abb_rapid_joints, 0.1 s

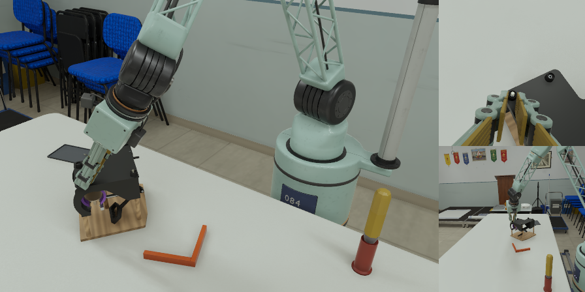R joints 17 24 123 114 -29 111, 663 -350 956, 17 -51 -84, -94 -34 2, 15. Torso joints 6. Base. Camera 1098 312 1461, -73 -47 -49, -55 83 2
MoveAbsJ [17.0,24.0,122.8,114.3,-29.0,111.1], vmax, fine, tool0;
g_MoveTo 14.6;
Set_torso [6.2];
Set_base [0.0,0.0,0.0];

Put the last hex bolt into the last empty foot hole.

MoveAbsJ [17.0,23.5,122.5,115.7,-29.3,109.5], vmax, fine, tool0;
Set_base [0.0,0.1,0.0];
